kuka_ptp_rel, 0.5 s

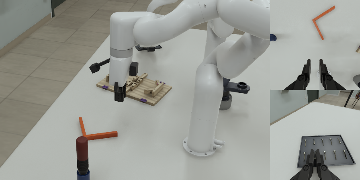R joints 19 16 -19 150 -109 46 165, 448 -466 31, 41 -73 -54, -87 -49 0, 6. L joints -5 -34 -8 147 -5 67 -9, 353 405 230, 0 0 -100, 0 -100 0, 22. Camera 65 1464 896, 19 -84 -51, -97 -24 4

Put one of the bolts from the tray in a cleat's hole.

R: PTP_REL {A1 0.60, A2 -10.62, A3 0.04, A4 2.16, A5 9.44, A6 -1.08, A7 -14.93}
R: GRIP(5.4)
